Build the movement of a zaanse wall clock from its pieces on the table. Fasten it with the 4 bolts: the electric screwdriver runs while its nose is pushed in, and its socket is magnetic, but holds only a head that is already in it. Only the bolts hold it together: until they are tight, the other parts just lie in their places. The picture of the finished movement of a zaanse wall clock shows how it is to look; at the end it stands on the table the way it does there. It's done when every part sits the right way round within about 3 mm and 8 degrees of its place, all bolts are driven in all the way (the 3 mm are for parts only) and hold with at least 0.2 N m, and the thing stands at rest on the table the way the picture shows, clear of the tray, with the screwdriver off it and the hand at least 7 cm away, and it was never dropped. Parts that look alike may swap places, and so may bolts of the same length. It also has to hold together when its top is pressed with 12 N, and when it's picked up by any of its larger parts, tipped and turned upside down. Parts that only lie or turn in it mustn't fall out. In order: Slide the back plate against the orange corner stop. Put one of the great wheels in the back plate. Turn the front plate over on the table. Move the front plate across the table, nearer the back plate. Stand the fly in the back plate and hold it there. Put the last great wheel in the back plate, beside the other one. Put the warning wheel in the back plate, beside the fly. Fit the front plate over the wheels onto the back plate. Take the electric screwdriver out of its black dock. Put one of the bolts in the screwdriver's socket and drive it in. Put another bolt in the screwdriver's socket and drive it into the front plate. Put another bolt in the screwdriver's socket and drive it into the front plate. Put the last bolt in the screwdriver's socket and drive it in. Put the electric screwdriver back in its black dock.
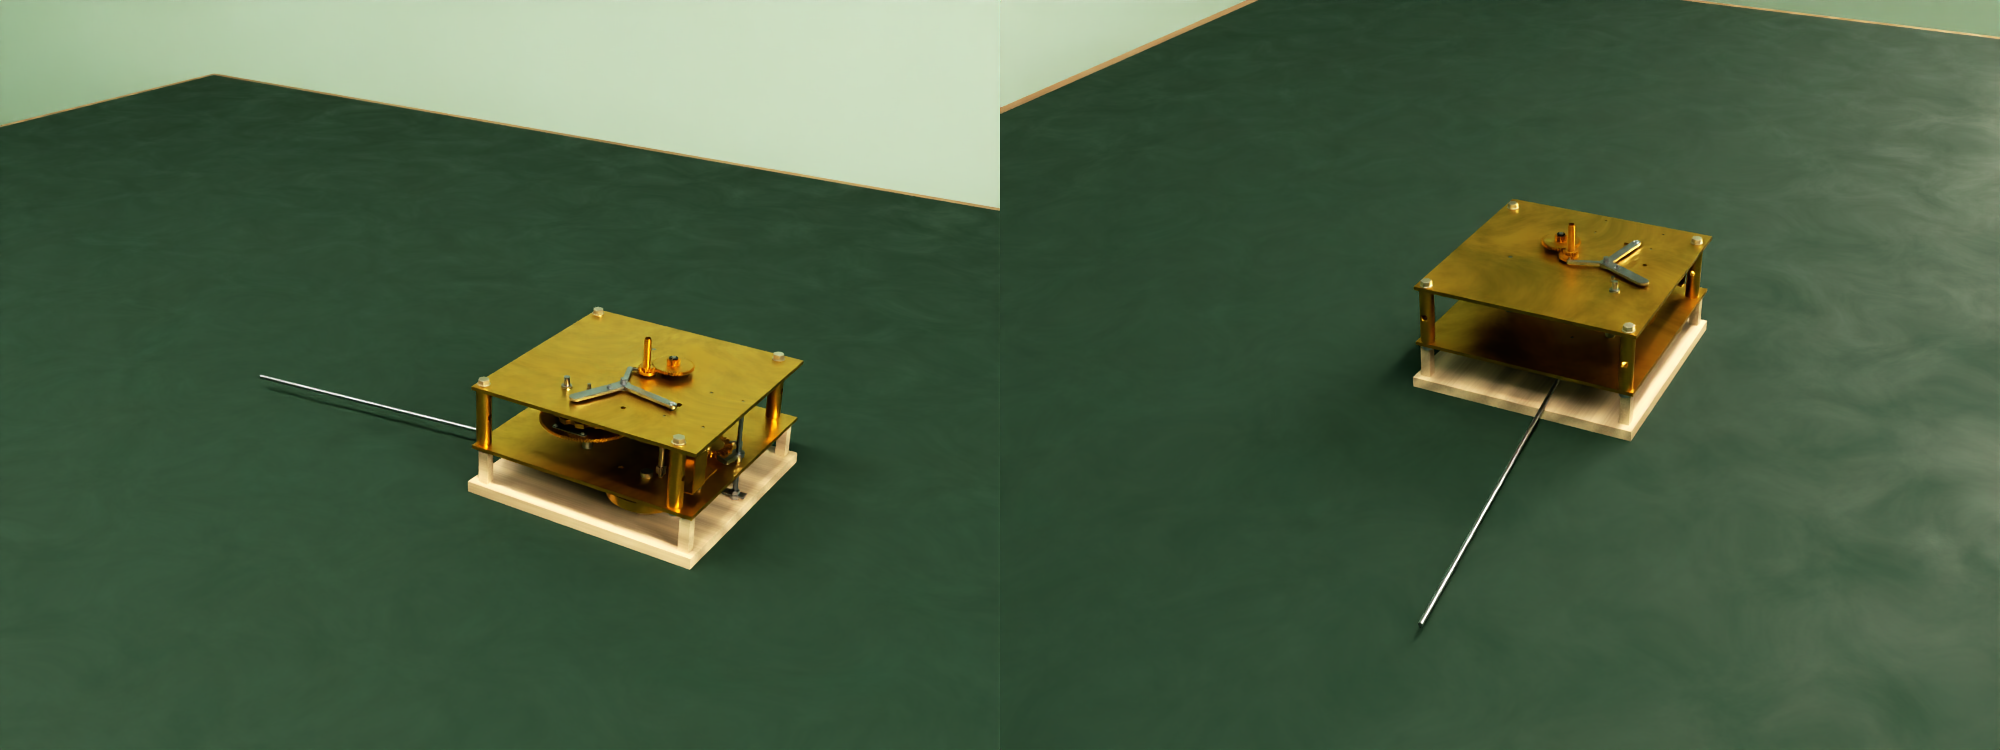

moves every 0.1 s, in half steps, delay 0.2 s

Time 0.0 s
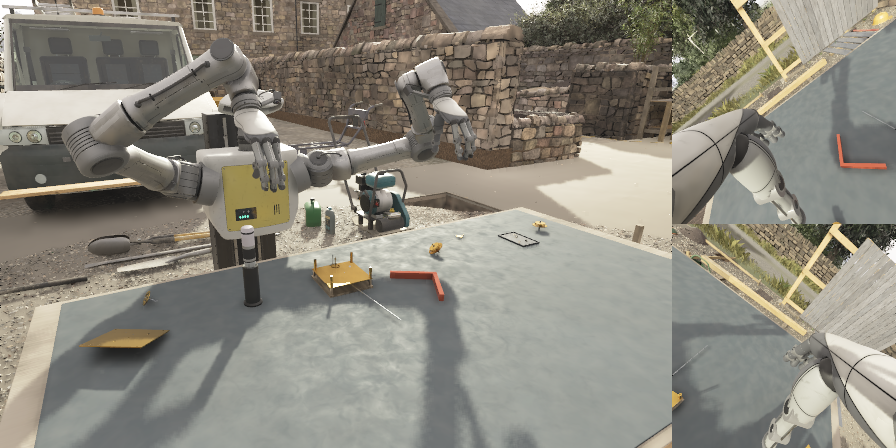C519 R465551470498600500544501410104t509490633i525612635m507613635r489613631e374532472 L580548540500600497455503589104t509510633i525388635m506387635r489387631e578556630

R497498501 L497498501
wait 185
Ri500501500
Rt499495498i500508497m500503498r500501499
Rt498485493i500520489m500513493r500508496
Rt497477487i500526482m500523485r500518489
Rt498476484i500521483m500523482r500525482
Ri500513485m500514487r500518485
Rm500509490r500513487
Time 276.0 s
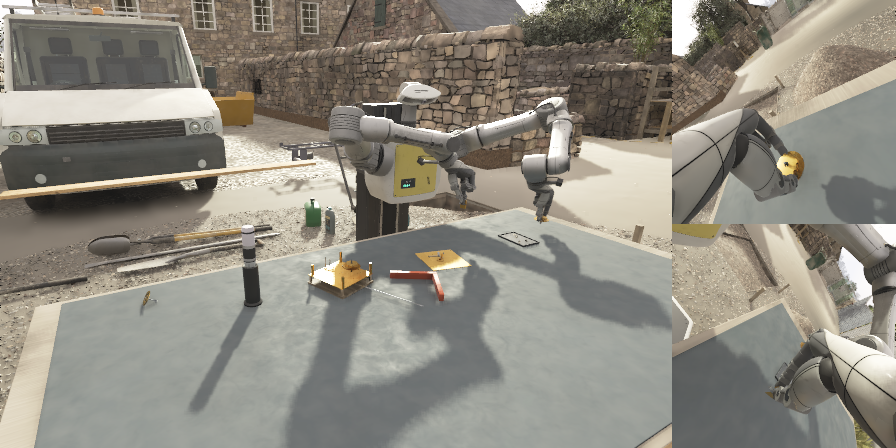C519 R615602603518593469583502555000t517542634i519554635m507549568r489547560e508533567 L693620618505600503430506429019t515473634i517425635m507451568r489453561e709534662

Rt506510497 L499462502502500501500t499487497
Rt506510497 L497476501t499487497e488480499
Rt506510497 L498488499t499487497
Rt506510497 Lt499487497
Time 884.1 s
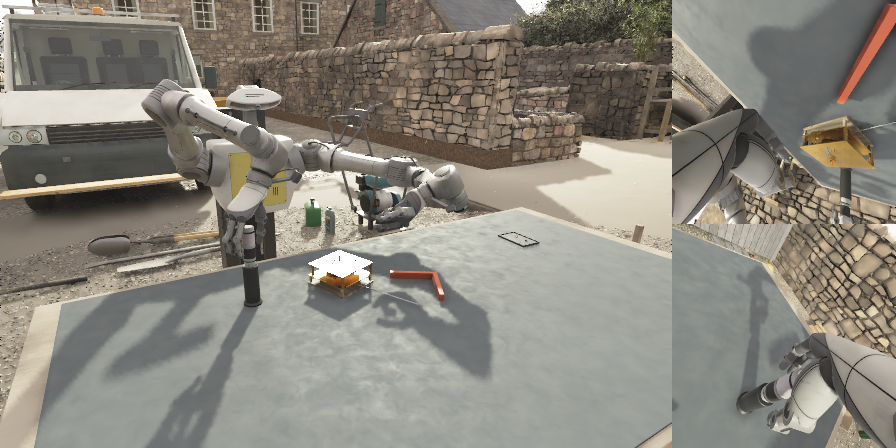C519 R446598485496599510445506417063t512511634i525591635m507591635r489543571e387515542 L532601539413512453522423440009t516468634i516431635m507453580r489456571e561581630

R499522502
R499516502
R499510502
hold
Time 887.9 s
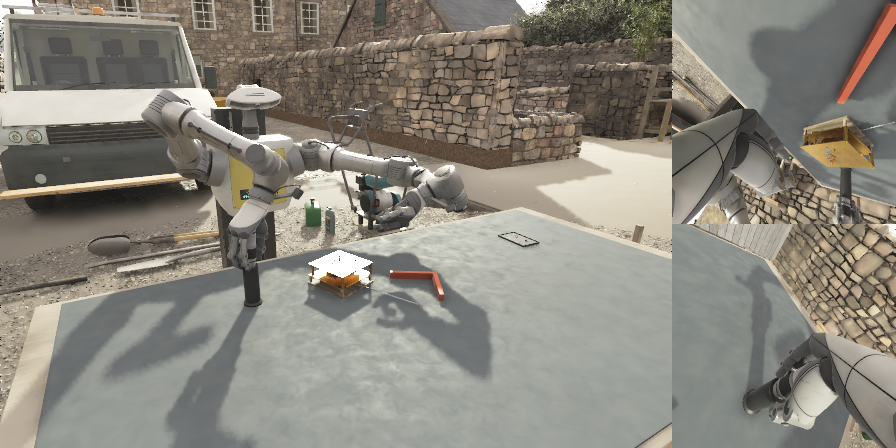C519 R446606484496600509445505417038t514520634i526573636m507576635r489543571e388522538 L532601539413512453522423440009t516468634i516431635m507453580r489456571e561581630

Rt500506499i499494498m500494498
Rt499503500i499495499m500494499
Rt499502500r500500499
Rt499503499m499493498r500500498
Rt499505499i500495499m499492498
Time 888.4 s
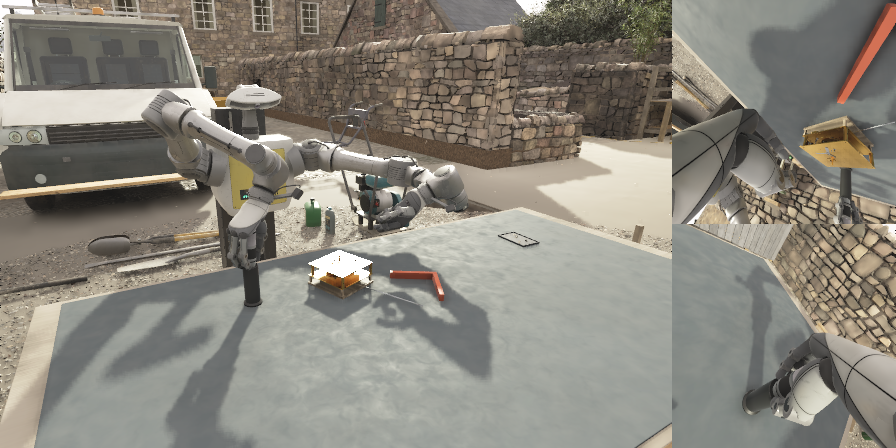C519 R446606484496600509445505417027t515529633i525570635m507574635r489544569e388522538 L532601539413512453522423440009t516468634i516431635m507453580r489456571e561581630

Rt499506499m499491497r500500498
Rt499507499i500494499m500490497r500500498
Rt499508498m500490497
Rt499510498i499494499m500489497r500501498
Rt499511497m500488496r500501498
Rt499512497i499493498m500487496
Rt499514496i499492498r500500498
Rt499515496m499486495
Rt499516496i499491498
Rt499517495m499485494r500501498
R500510507t499518495i498491497m500484494
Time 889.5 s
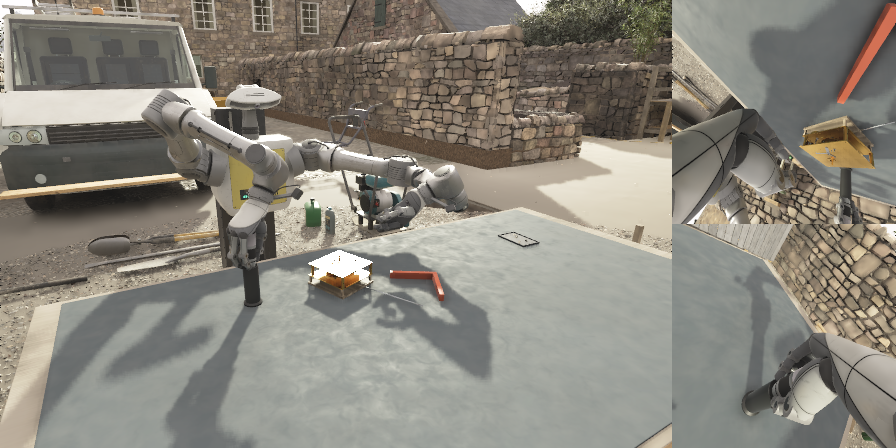C519 R446606484495600508445504417024t515530633i526568635m507573636r489545564e388521538 L532601539413512453522423440009t516468634i516431635m507453580r489456571e561581630

Rt499520494i498490497
Rt499521494m499483494
Rt502523493i498488497m499484495r500500498
Rt502524492i498488496m499484494
Rt502525492i498487496m500483494r500501498
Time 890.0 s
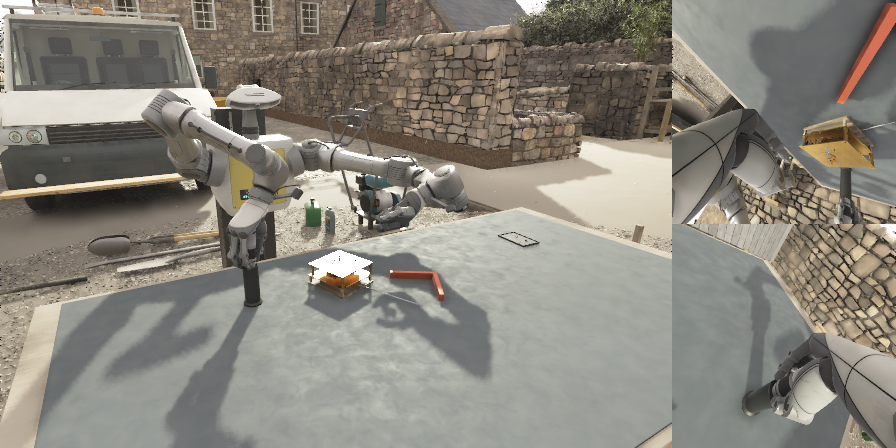C519 R446606484495600508445504417023t515530633i526567635m506573636r489546563e388521538 L532601539413512453522423440009t516468634i516431635m507453580r489456571e561581630

Rt502526491m500483493
Rt502526491
Rt502526491
Rt502526491r500500499
Rt502525491
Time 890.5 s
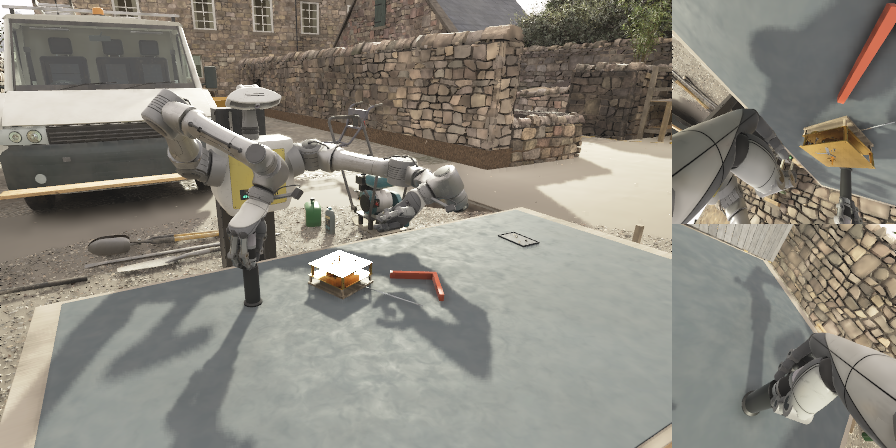C519 R446606484495600508445504417023t515531634i526567635m507573636r488547561e388521538 L532601539413512453522423440009t516468634i516431635m507453580r489456571e561581630

Rt502525491
Rt502525491
Rt502525491
Rt502525491
Rt502525491
Rt502525491
Rt502525491
Rt502525491
Rt502525491
Rt501517495i498491497m499489496
Rt500504499i500498499m500497499
Rt500499500i500501500m500501500
hold
Rt500499500i500501500m500501500
Rt500499500i500501500m500501500
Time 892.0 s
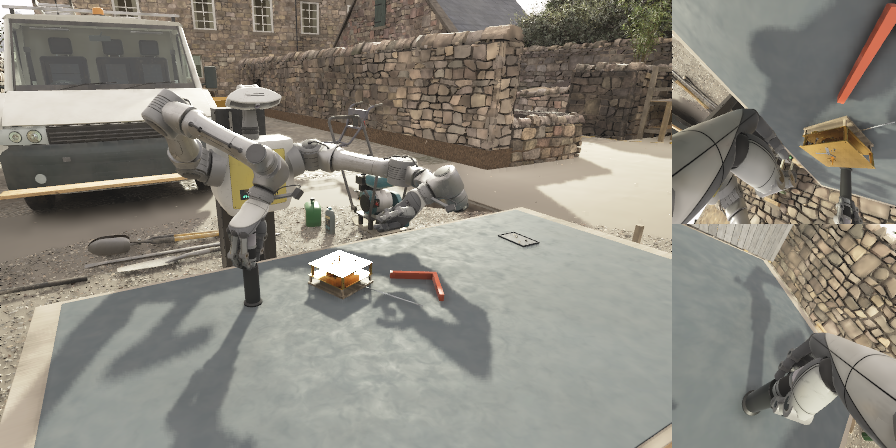C519 R446606484495600508445504417026t515529634i526569635m507574636r488547561e388521538 L532601539413512453522423440009t516468634i516431635m507453580r489456571e561581630

Rt499496500i500504500m500504500
Rt499494500i500508500m500505500r500498503
Rt499494500i499509500r501498504
Ri499509501m500501500r501497509
Rt500498501i499503501m500498500
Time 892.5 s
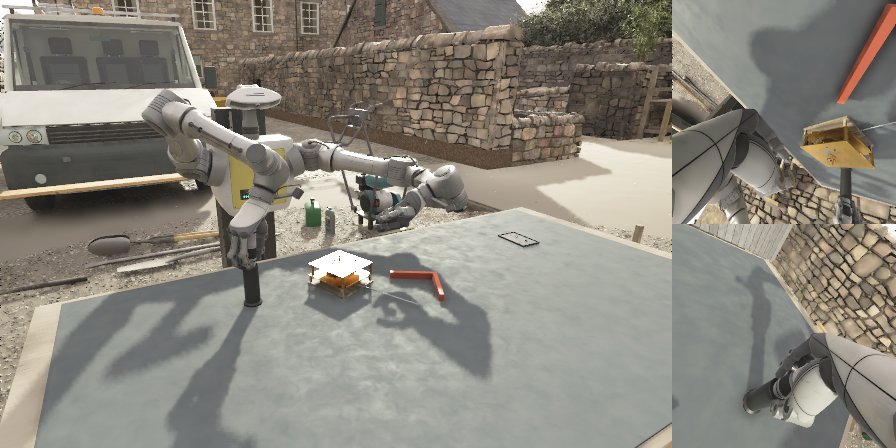C519 R447606484496600509445505417035t514525634i526574635m507579636r488546562e388521538 L532601539413512453522423441009t516468634i516431635m507453580r489456571e561581630

Ri500499501r500499507
Ri500497500r500500508
Rt500501500r500500507
hold
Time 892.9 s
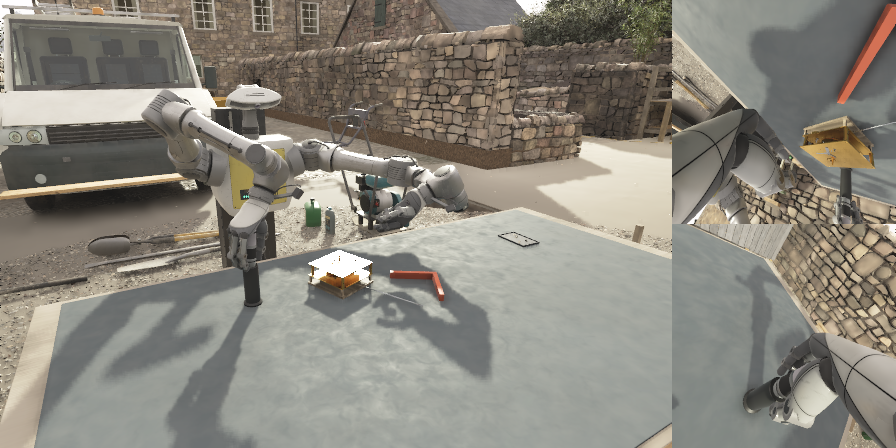C519 R447606485496599509445505417040t514522634i525579636m507578636r489543571e388522538 L532601539413512453522423441009t516468634i516431635m507453580r489456571e561581630

Rt500502500r500500499
Rr500500496
Rt500502500r500500495
R496508502503500502500
R493508503504500505500
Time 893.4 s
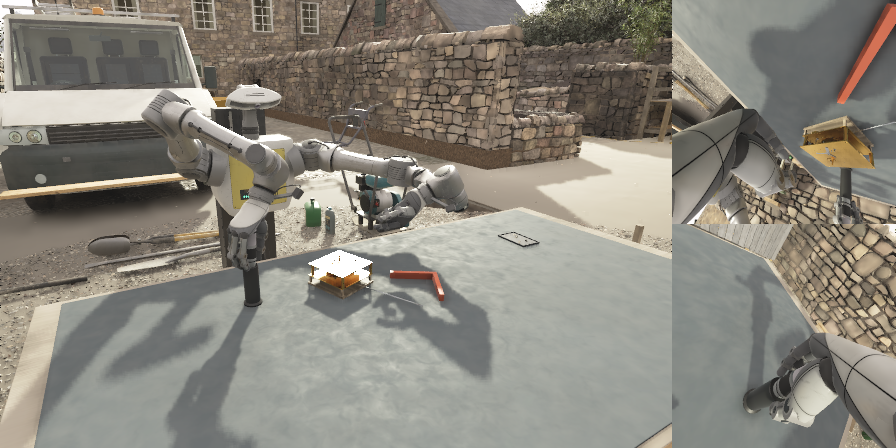C519 R447606484496599509445505417038t514523634i525577635m507578636r489543575e388522538 L532601539413512453522423441009t516468634i516431635m507453580r489456571e561581630

hold
Rt500501500
hold
hold
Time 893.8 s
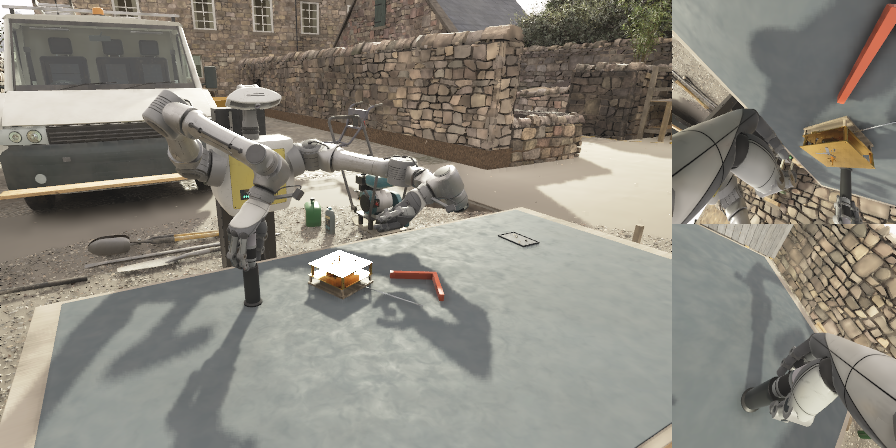C519 R446606485494599511445505417036t514524634i525577635m507577636r489543571e389522538 L532601539413512453522423441009t516468634i516431635m507453580r489456571e561581630

hold
Rt500501500m500499500
Ri500496500m500495500
Ri500495500m500494500
Rt500501500i500499500m500499500
R498508503t501509498i500498499m500497498r500500499
Rt501509498r500500498
Rt500508498i500496499m500495498r500500497
Rt500504499i499495499m500494498r500501497
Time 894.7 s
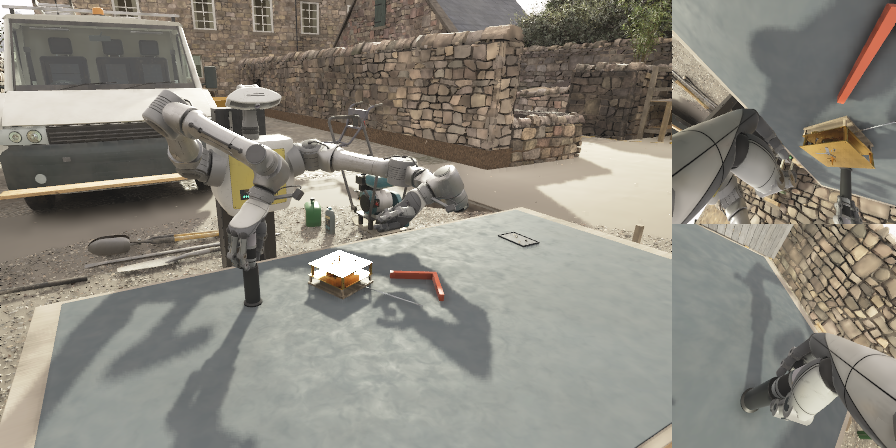C519 R446606485494599510445505417030t515529634i525575635m507575635r489543571e389522538 L532601539413512453522423440009t516468634i516431635m507453580r489456571e561581630

Rt499505499i499495499
Rt499506499i499495499m500493498r500501498
Rt500508499
Rt500509498i500495499m500492498r500500498
Rt500510498i500495499m499491498
Rt500512497i500494499m499490497r500500498
Rt500513497
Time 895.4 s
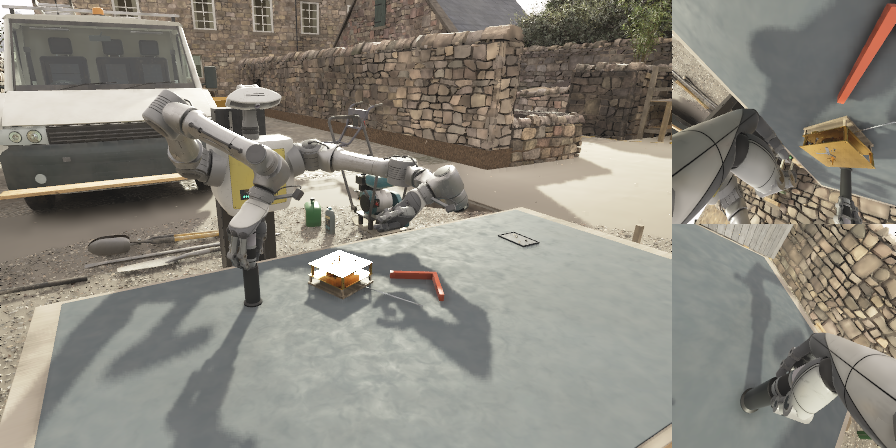C519 R446606484494599510445505417026t515531634i525572635m507574635r489544566e389522538 L532601539413512453522423440009t516468634i516431635m507453580r489456571e561581630

Rt500514496i499494499m500489496r500501499
Rt500515496r500501499
Rt500516495i499493498m500488495
Rt500517495m500487495r500500499
Rt500518494i499492498r500500499
Rt500519494m500486495r500500498
Rt500521494i498491498
Rt500522493m499485494r500501498
Rt500523492i498490497
Rt500524492m499484494
Rt500524492i499489497
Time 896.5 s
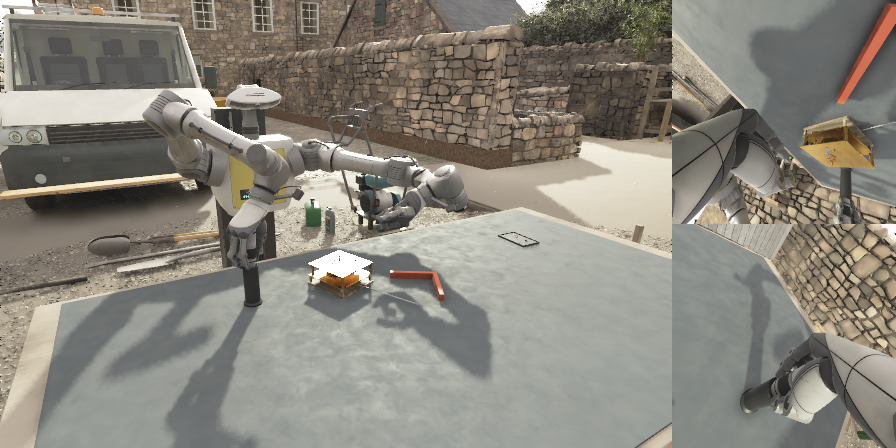C519 R446606484493599510445505417025t515531634i525571635m507574635r489546562e389522538 L532601539413512453522423440009t516468634i516431635m507453580r489456571e561581630

Rt500524492r500500499
Rt500524492
Rt500524491
Rt500524491
Rt499524491
Rt499524492
R498504503t499524492
R498496506t499524492
R498480506t499524491
R498454506t499524492
R498428506t499524492m500483493
R495416504t499524491m500489495
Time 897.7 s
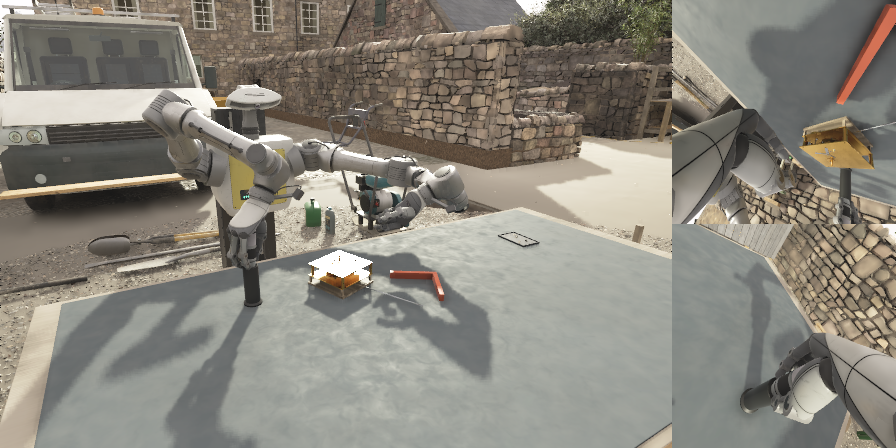C519 R446606484493599511445505417024t516532633i526571635m506574636r489546561e388521538 L532601539413512453522423440009t516468634i516431635m507453580r489456571e561581630

R494418501t499524491
R497420501t498524491
R499422502t498524491e505478518
R499426502t498524491
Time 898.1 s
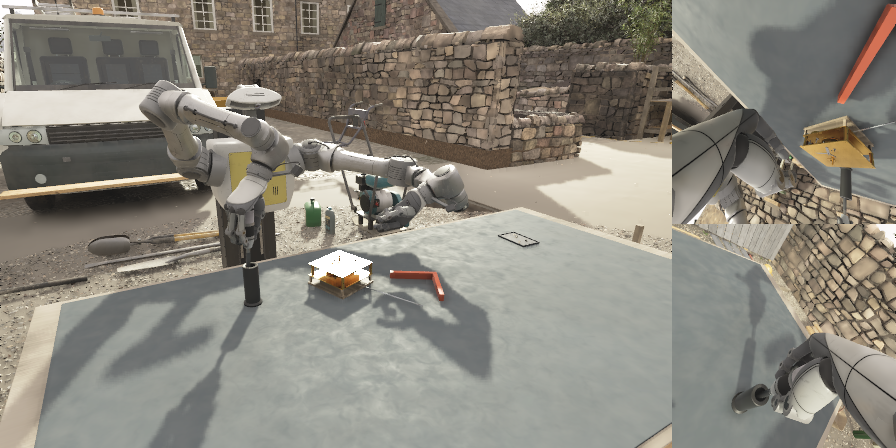C519 R446590485494599511445505417021t516532633i526569634m506569634r489546561e386515542 L532600539413512453522423441009t516468634i516431635m507453580r489456571e562581630

R497438501t498524491
R497458501t498524491
R497476501t498524491
Rt498524491
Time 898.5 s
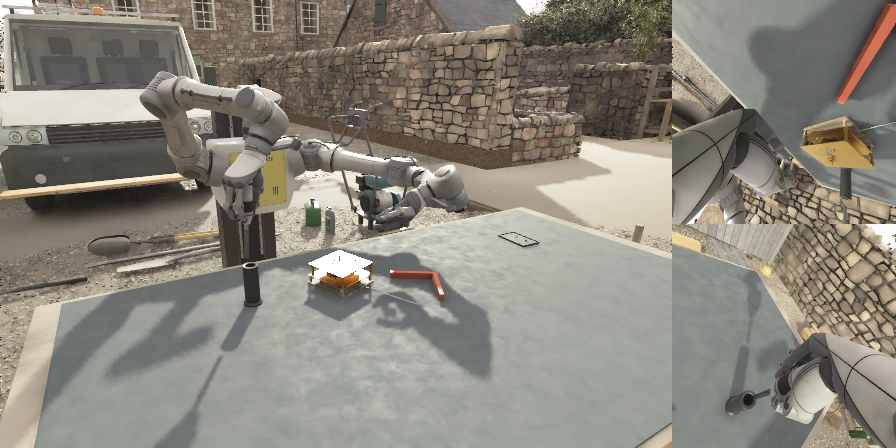C519 R446575485494599511445506417021t516532633i526569634m506569634r489546561e385510545 L532601539413512453522423440009t516468634i516431635m507453580r489456571e561581630

Rt498524491i498491497
Rt497524491
Rt497524491
Rt497524491
Rt497524491
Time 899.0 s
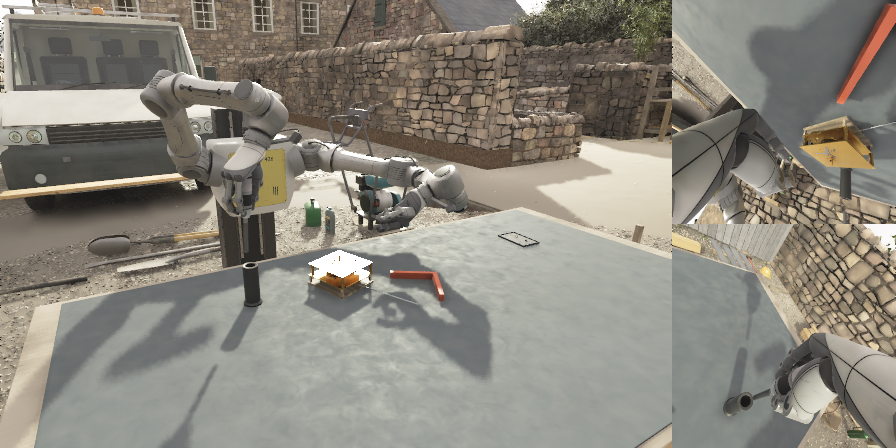C519 R446572485493599511445505417021t516532633i526569634m506569634r489546561e386510546 L532601539413512453522423440009t516468634i516431635m507453580r489456571e561581630

Rt497524491
Rt497524491
Rt497524491
Rt496524491
Rt496524491
Rt496524491m501490496
Rt496524491
Rt496524491
Rt496524491
Rt496524491
Rt496524491
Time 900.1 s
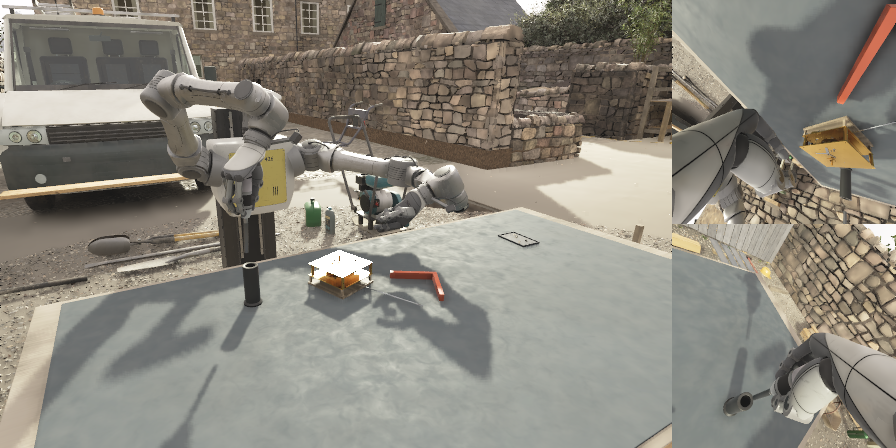C519 R446572485493599511445505417021t516532633i526569634m507569634r489546561e386510546 L532601539413512453522423440009t516468634i516431635m507453580r489456571e561581630

Rt496524491
Rt495524491
Rt495524491
Rt495524491
Rt495524491
Rt495524491
Rt495524491
Rt495524491
Rt495524491
Rt495524491
Rt495524491
Rt495524491
Rt495524491
Rt495524491
Rt495524491
Rt494524491
Rt494524491
Rt494524491
Rt494524491
Rt494524491
Rt494524491
Rt494524491
Rt494524491m499491496
Rt494524491
Rt494524491
Rt494524491m500490496
Rt494524491
R497484501t493524491
R497466501t493524491
R498466503t493524491
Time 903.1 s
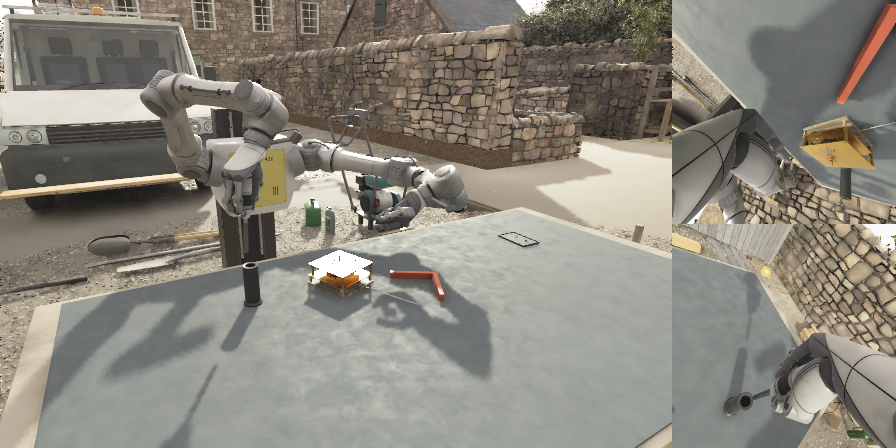C519 R446572485493599511445505417021t516532633i526569634m507569634r489546561e386510546 L532601539413512453522423440009t516468634i516431635m507453580r489456571e561581630

R498482503t493524491
Rt493524491
Rt493524491
Rt493524491
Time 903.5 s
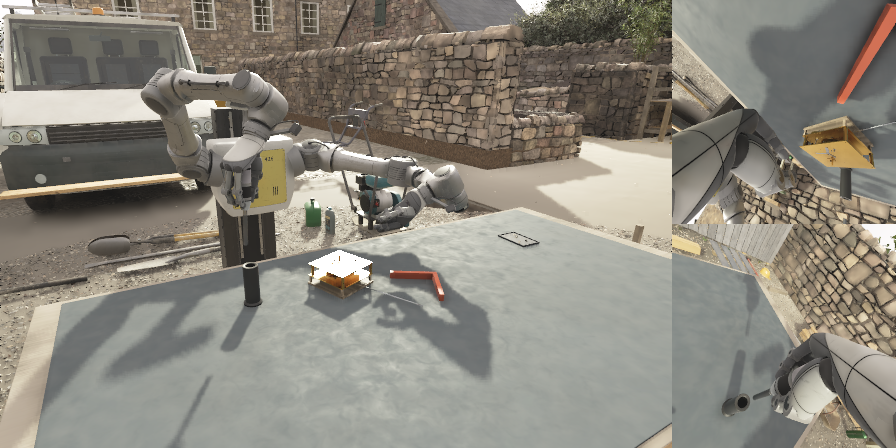C519 R446567485494599511445505417021t516532633i526569634m507569634r489546561e386508547 L532601539413512453522423440009t516468634i516431635m507453580r489456571e561581630

Rt493524491
Rt493524491
Rt493524491 B502504500
Rt492524491 B504512500
Rt492524491 B507520500
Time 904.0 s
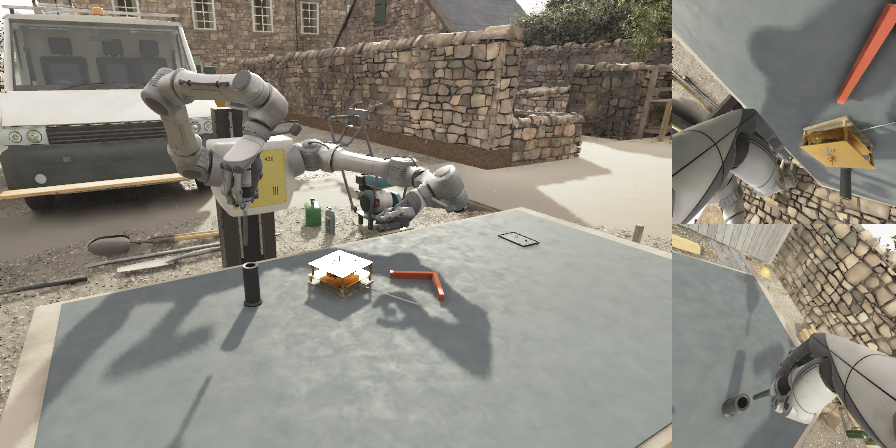C519 R446567485493599511445505417021t516532633i526569634m507569634r489546561e386508547 L532601539413512453522423440009t516468634i516431635m507453580r489456571e561581630

Rt492524491 B511528500
Rt492524491 B514536500
Rt492524491 B516543499
Rt492524491 B518549499
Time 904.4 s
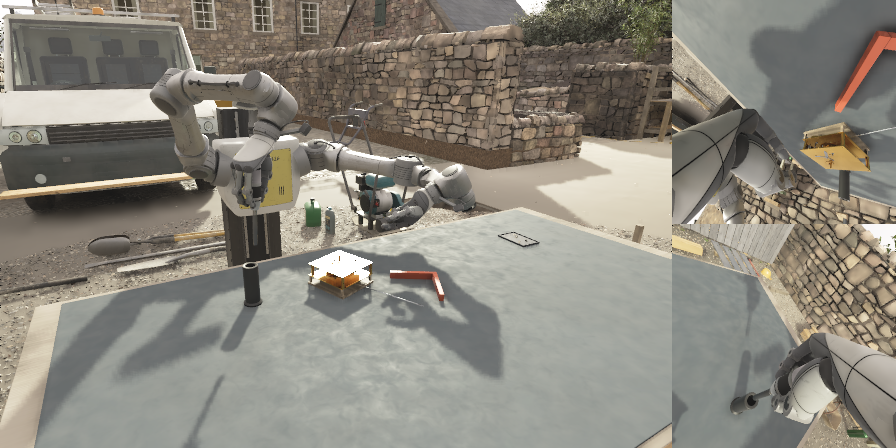C519 R453567486494599511445506417021t516532633i526569634m507569634r489546561e394508548 L540600540413512453522423440009t516468634i516431635m507453580r489456571e570581631

Rt492524491m500491496 B521554500
Rt492524491 B523559500
Rt492524491 B524563500
Rt491524491 B525565500
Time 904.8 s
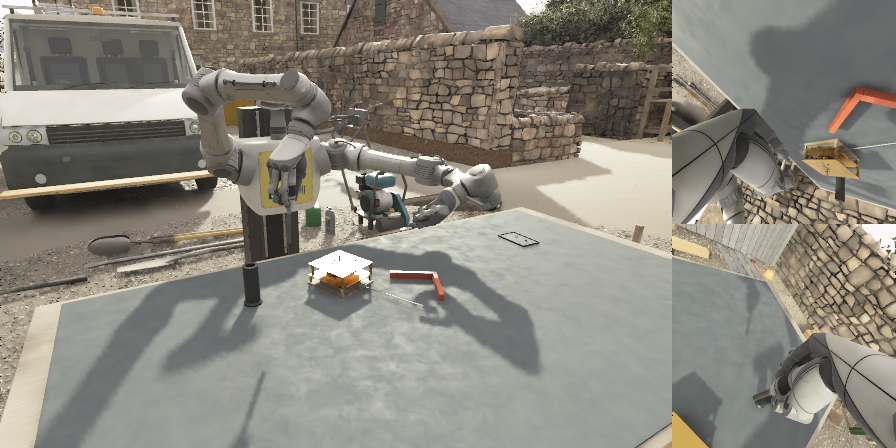C519 R475567488494599511445506417021t516532633i526569634m507570634r489546561e415508550 L561600542413512453522423440009t516468634i516431635m507453580r489456571e591581633

Rt491524491 B525566500
Rt491524491 B525567499
Rt491524491 B525566499
Rt491524491 B524564500
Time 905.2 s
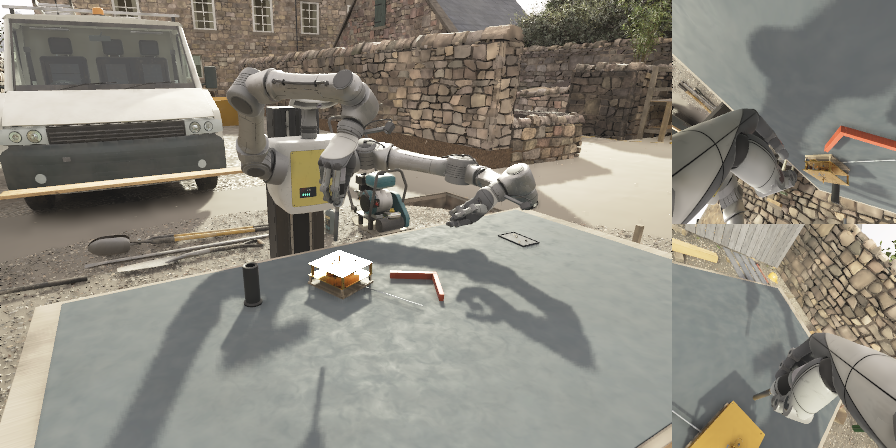C519 R504567491493599511445505417021t516532633i526569634m507570634r489546561e444508554 L591601546413512453522423440009t516468634i516431635m507453580r489456571e620581636

Rt491524491 B523562500
Rt491524491 B522558500
Rt491524491 B520553500
Rt491524491 B518546500
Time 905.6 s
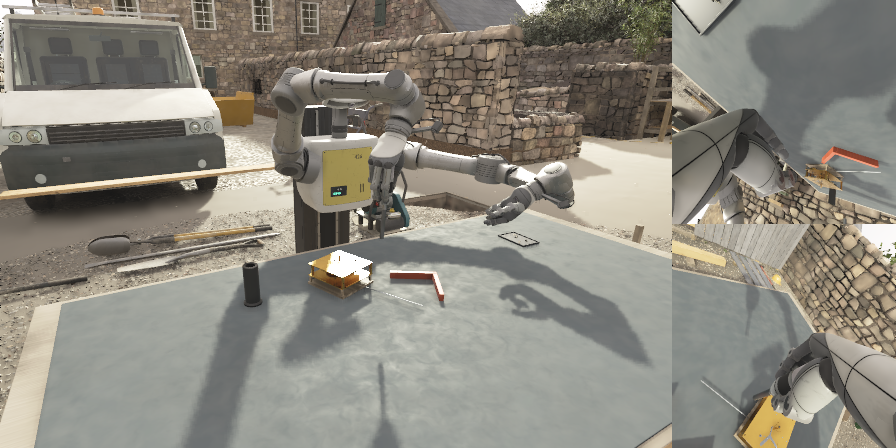C519 R533568495493599511444505417021t516532633i526569634m507570634r489546561e473508557 L620601549412512453522423440009t516468634i516431635m507453580r489456571e649581639

Rt491524491 B515540499
Rt491524491 B512533500
Rt490524491 B509525500
Rt490524490 B507516500
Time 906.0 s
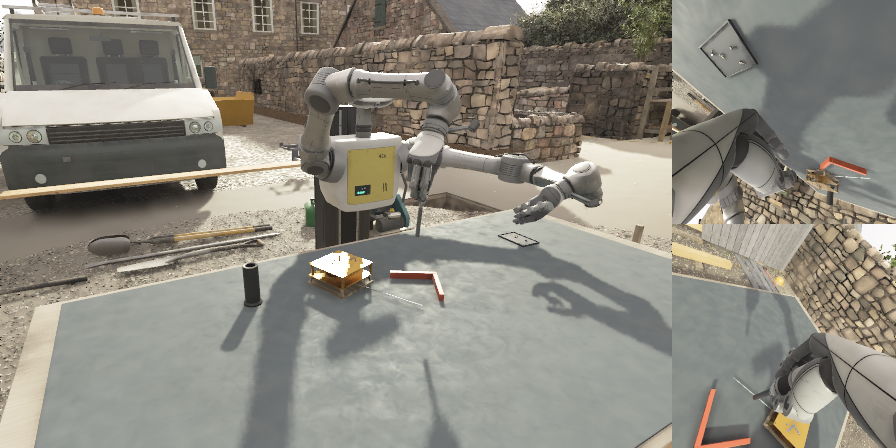C519 R555567497493599511444505417021t516532633i526569634m507570634r489546561e495508559 L641601551412512453522423440009t516468634i516431635m507453580r489456571e671581641

Rt490524490 B503508500
Rt490524491
Rt490524491m500491497
Rt490524491
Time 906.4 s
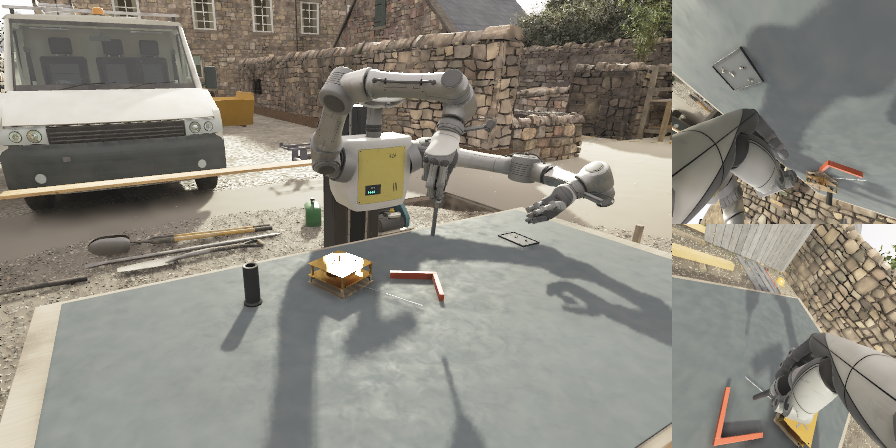C519 R563567498493599511444505417021t516532633i526569634m507570634r489546561e503508560 L650601552412512453522423440009t516468634i516431635m507453580r489456571e679581642

Rt490524491
Rt490524491
Rt490524491
Rt490524491
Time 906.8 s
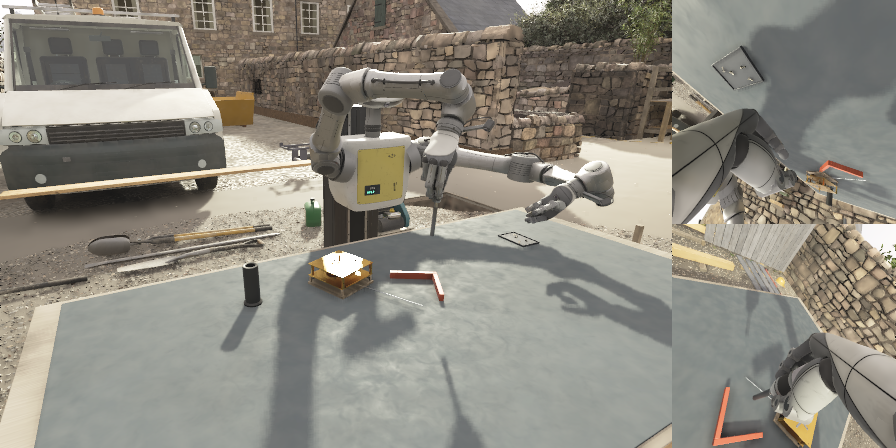C519 R563567498494599511444505417021t516532633i526569634m507570635r489546561e503508561 L649601552412512453522423440009t516468634i516431635m507453580r489456571e679581643

Rt490524491
Rt490524491
Rt490524491
Rt490524491
Rt490524491
Rt490524491
Rt490524491 Lt500501501i500498501
Rt490524491 Lt498510502i499487502
Rt490524491 Lt496525502i499472502
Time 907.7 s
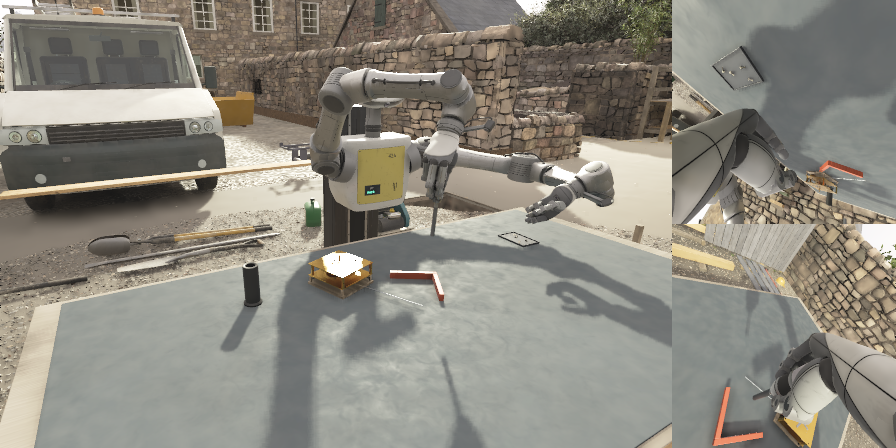C519 R563567498493599511444505417021t516532633i526569634m507570635r489546561e503508560 L649601552412512453522423440009t516468634i516431635m507453580r489456571e679581642

Rt490524491 Lt494536499i500464499
Rt490524491 Lt495533497i501470497
Rt490524491
Rt490524491
